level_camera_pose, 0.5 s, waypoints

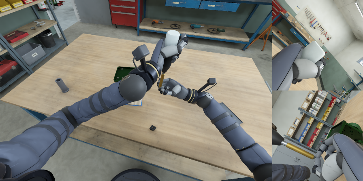R 93 383 334, -90 -22 -38, -39 0 92, 0, tips 17 38 106, 19 50 108, 7 45 62, -10 43 56, -22 42 51. L 162 193 344, 98 -8 18, 19 17 -97, 0, tips 37 -65 102, 19 -34 73, 6 -33 73, -9 -28 69, -21 -28 67. Base. Head 7 50. Camera 636, 0 77 64, 100 0 0
R523596334410478462461500592000t500500500i500500500m500500500r500500500l500500500 L541548336598492518519517403000t500500500i500500500m500500500r500500500l500500500 B500500500 E500500

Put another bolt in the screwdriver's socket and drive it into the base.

R523596334403479490490500599001t503514492i503486488m500499501l501500501 L539548340588492547548517414000t497493496i503491478m501488483r498484484l499489480
